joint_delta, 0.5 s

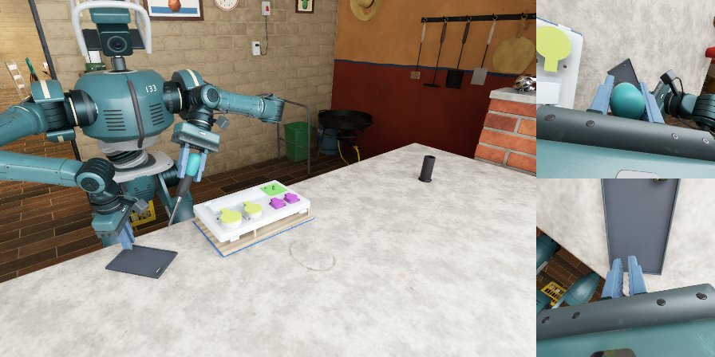R joints 88 41 -100 101 -83 76 5, 433 -140 50, -12 15 -98, 79 -58 -18, 9. L joints 82 35 -70 112 -106 74 -98, 480 26 209, 38 -45 -81, 0 -87 49, 34. Torso joints 306. Base. Camera 1163 -209 530, -74 51 -43, 57 82 -1

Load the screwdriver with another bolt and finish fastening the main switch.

R522336441362599715793501 L590594528469595657438466 B500500500
